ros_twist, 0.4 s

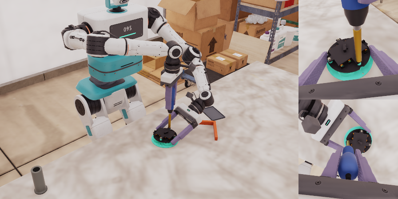R 493 -43 165, 0 0 -100, 35 -94 0, 35. L 509 -79 23, -15 -87 -48, -99 17 0, 107. Base. Camera 1320 -933 911, -63 58 -51, 67 74 1

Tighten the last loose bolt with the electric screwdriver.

right_twist: {linear: {x: 0.000, y: 0.002, z: -0.001}, angular: {x: 0.00, y: 0.00, z: 0.00}}
right_gripper: {position: 0.025}
left_twist: {linear: {x: 0.000, y: 0.000, z: 0.000}, angular: {x: 0.00, y: 0.00, z: 0.00}}
left_gripper: {position: 0.101}
cmd_vel: {linear: {x: 0.000, y: 0.000}, angular: {z: 0.000}}
